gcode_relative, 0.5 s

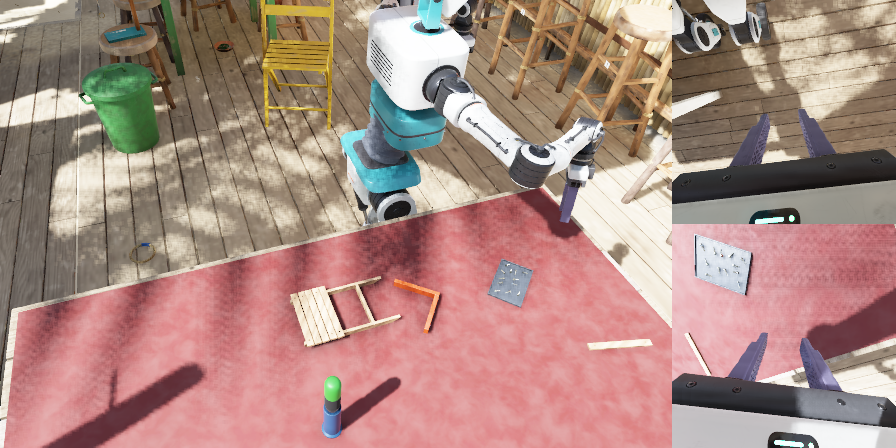R 349 -482 133, -6 -23 -97, 60 77 -22, 55. L 371 279 169, 0 0 -100, 0 100 0, 49. Base. Camera -644 -1285 1186, 23 66 -72, 95 -31 1

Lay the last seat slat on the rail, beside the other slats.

T1 G91 G1 X-11.1 Y-104.7 Z-17.1 A-7.8 B-5.3 C-17.7 S58.7
